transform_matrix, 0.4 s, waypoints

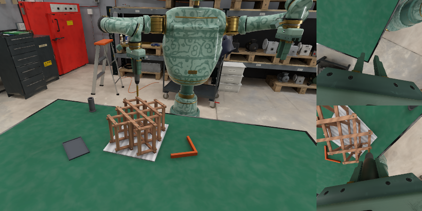R 348 -344 329, -2 2 -100, -76 -65 0, 34. L 464 336 447, 0 0 -100, -100 5 0, 26. Base. Camera 1309 -237 628, -88 1 -47, 0 100 2
right matrix: 0.648 -0.761 -0.018 0.348 -0.761 -0.648 0.019 -0.344 -0.026 0.001 -1.000 0.329; gripper: 0.034
left matrix: -0.046 -0.999 0.003 0.464 -0.999 0.046 0.002 0.336 -0.002 -0.003 -1.000 0.447; gripper: 0.026
base: 0.000 0.000 0.000

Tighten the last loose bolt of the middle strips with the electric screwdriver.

right matrix: 0.648 -0.761 -0.015 0.349 -0.761 -0.649 0.022 -0.344 -0.026 -0.002 -1.000 0.321; gripper: 0.024
left matrix: -0.046 -0.999 0.003 0.465 -0.999 0.046 0.002 0.335 -0.003 -0.003 -1.000 0.446
